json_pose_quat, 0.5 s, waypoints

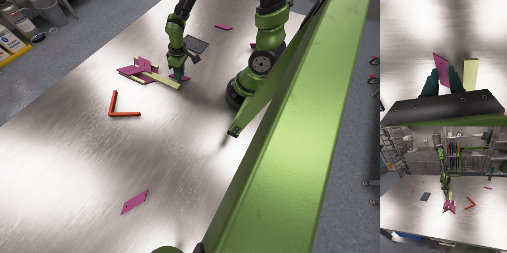R 306 61 781, 0 0 -100, -15 99 0, 27. Camera 11 450 1282, 21 -34 -92, -85 -52 0
{"arm": {"position": [0.306, 0.061, 0.781], "rotation": [0.001, -0.077, 0.997, 0.001], "gripper": 0.027}}

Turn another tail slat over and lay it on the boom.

{"arm": {"position": [0.356, 0.076, 0.829], "rotation": [0.007, 0.124, 0.991, 0.040], "gripper": 0.019}}
